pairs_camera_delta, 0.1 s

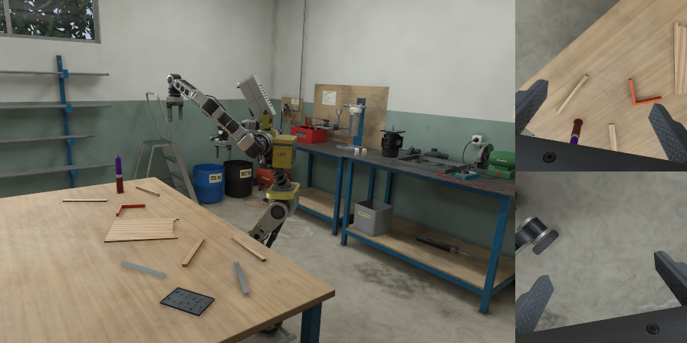R -233 -96 2462, -3 97 25, -73 -19 66, 110. L -451 -291 2007, -3 97 25, -26 23 -94, 110. Base. Camera 708, 3 -97 -25

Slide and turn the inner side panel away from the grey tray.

R: position x=+0 y=+0 z=+0 rotation rx=+0.0 ry=-0.5 rz=-0.1 | L: position x=+0 y=+0 z=+0 | base forward=+54 left=+0 turn_left=+0.7
